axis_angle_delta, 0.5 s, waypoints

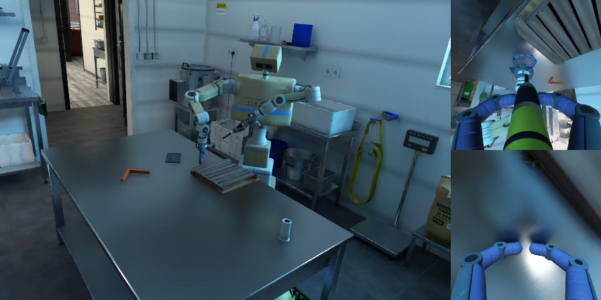R 403 -328 4, 0 0 -100, 100 8 0, 9, tips 0 -13 130, 0 12 131. L 393 -110 263, 6 -75 -66, 98 15 -9, 25, tips 0 22 130, 0 -19 130. Base. Camera 2334 156 894, -92 -16 -37, -20 98 7

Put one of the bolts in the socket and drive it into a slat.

right position: 0.1 -0.1 4.3; rotation: 0.48 0.28 -0.84 0.1; gripper: 0.7; thumb: 0.0 0.1 0.0; index: 0.0 0.0 0.0
left position: 0.0 0.0 0.1; gripper: 1.0; thumb: 0.0 -1.9 -1.0; index: 0.0 3.0 -2.2
